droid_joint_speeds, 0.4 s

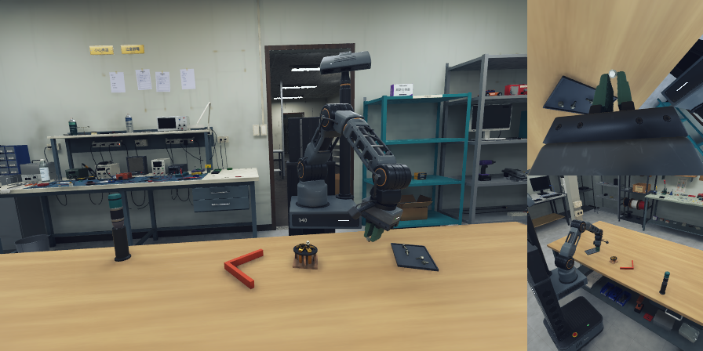R joints -21 40 88 -4 69 -111, 496 153 69, -26 -16 -95, -69 -66 30, 11. Torso joints 405. Base. Camera 1251 -54 369, -98 -14 -15, -14 99 -4

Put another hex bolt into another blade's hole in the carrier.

[0.04, -0.07, 0.10, -0.37, -0.12, 0.69, 0.91, 0.000, 0.000, 0.000, 0.000]
